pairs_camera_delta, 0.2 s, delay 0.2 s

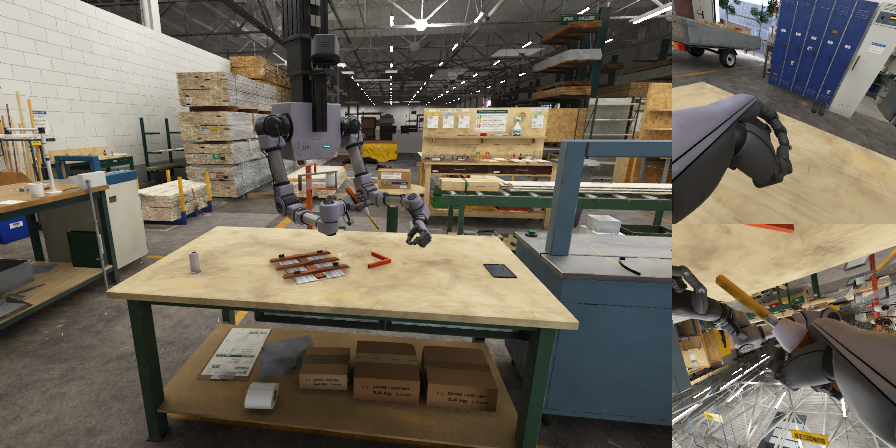R 156 -112 1544, 86 -51 7, 6 24 97, 0, tips 35 62 104, 21 37 69, 5 36 69, -11 31 65, -25 29 62. L 309 90 1547, -63 73 -27, -51 -13 85, 0, tips 15 -42 108, 21 -52 109, 5 -44 68, -11 -41 61, -27 -38 55. Base. Camera 1384, 0 -97 -26

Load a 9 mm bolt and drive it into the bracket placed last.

R: position x=+0 y=-1 z=+0 rotation rx=+0.0 ry=-0.1 rz=+0.3 thumb thumb_x=-1 thumb_y=+3 thumb_z=-2 index index_x=+1 index_y=+10 index_z=-12 middle middle_x=+0 middle_y=+10 middle_z=-11 ring ring_x=-1 ring_y=+11 ring_z=-13 little little_x=-2 little_y=+10 little_z=-18 | L: position x=-74 y=+41 z=-36 rotation rx=-9.7 ry=+2.0 rz=+10.7 thumb thumb_x=+1 thumb_y=-1 thumb_z=-1 index index_x=+0 index_y=+4 index_z=-3 middle middle_x=+0 middle_y=+0 middle_z=-1 ring ring_x=+0 ring_y=+0 ring_z=+0 little little_x=+0 little_y=+0 little_z=+0
